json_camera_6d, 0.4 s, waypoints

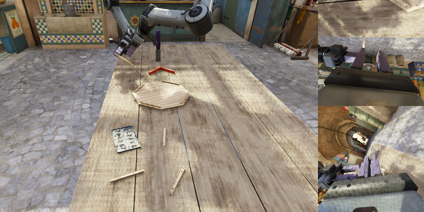R -252 -316 1262, -13 57 -81, -55 64 54, 8. L -166 -308 1206, -55 64 54, -20 53 -82, 36. Base. Camera 595, 1 -84 -54
{"right": {"position": [-0.252, -0.316, 1.262], "rotation": [-0.822, -0.521, -0.230, -0.554, 0.635, 0.538], "gripper": 0.008}, "left": {"position": [-0.166, -0.308, 1.206], "rotation": [0.813, 0.557, 0.168, -0.196, 0.534, -0.822], "gripper": 0.036}, "base": [0.000, 0.000, 0.000]}

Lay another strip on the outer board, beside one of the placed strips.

{"right": {"position": [-0.255, -0.310, 1.250], "rotation": [-0.809, -0.546, -0.219, -0.572, 0.646, 0.505], "gripper": 0.000}, "left": {"position": [-0.182, -0.305, 1.231], "rotation": [0.811, 0.538, 0.228, -0.123, 0.539, -0.833], "gripper": 0.036}, "base": [0.000, 0.000, 0.000]}
